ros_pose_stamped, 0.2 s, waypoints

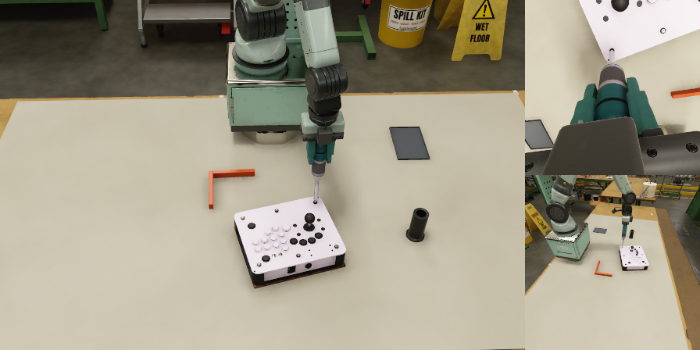R 390 104 220, 0 0 -100, 6 -100 0, 33. Camera 1419 -57 1168, -71 2 -70, 2 100 0
pose: {position: {x: 0.3905, y: 0.1039, z: 0.2201}, orientation: {x: 0.999, y: 0.032, z: -0.001, w: 0.000}}
gripper: {position: 0.0330}

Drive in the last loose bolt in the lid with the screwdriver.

pose: {position: {x: 0.3906, y: 0.1038, z: 0.2198}, orientation: {x: 1.000, y: 0.032, z: 0.000, w: 0.000}}
gripper: {position: 0.0000}
